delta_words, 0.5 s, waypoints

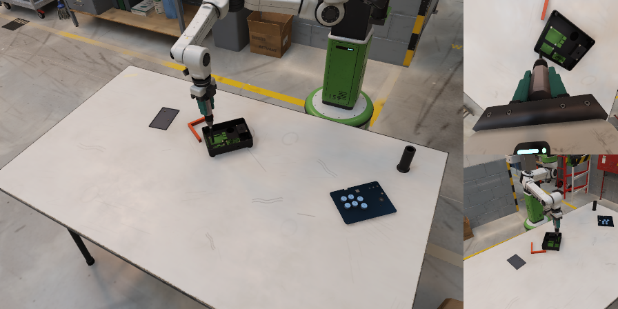R -176 880 1081, 0 100 0, 57 0 82, 33. Base. Camera 1897, -7 73 68, 100 9 0

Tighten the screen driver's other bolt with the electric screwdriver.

R down 24 close 33 B500500500
